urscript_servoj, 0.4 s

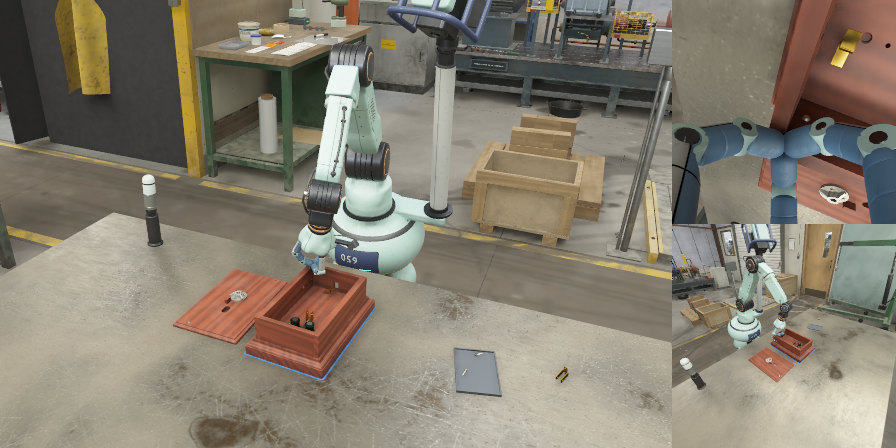R joints -7 15 116 -15 55 35, 336 -5 97, -25 -23 -94, 93 -31 -17, 0, tips 0 -8 132, 6 4 132, -7 4 132. Torso joints 180. Base. Camera 1561 565 907, -82 -34 -45, -39 92 2
servoj([-0.1242, 0.2670, 2.0326, -0.2672, 0.9534, 0.6101])
rq_move(255)
set_thumb([0.000, -0.008, 0.132])
set_index([0.006, 0.004, 0.132])
set_middle([-0.007, 0.004, 0.132])
set_torso([0.180])
set_base([0.000, 0.000, 0.0000])

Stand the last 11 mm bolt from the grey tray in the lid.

servoj([-0.1251, 0.2506, 2.0322, -0.2643, 0.9696, 0.6049])
set_thumb([0.000, -0.006, 0.131])
set_index([0.003, 0.001, 0.129])
set_middle([-0.003, 0.002, 0.130])
set_base([0.000, 0.000, 0.0001])
